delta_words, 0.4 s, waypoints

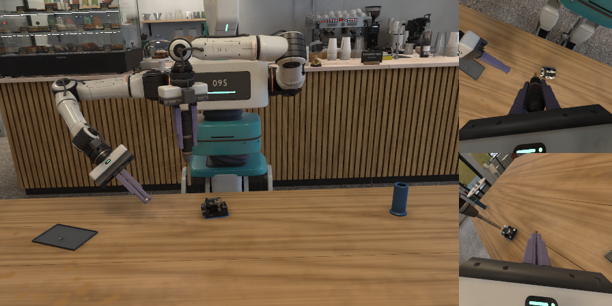R -263 474 994, 71 61 -35, -70 56 -44, 2. L -134 319 1026, -1 100 0, 88 1 48, 31. Base. Camera 552, -1 33 95, 100 4 0

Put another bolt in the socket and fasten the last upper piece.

R right 54 down 1 away 19 tipnear 22 ccw 13 tipright 6 open 1 L up 1 close 10 B500500500
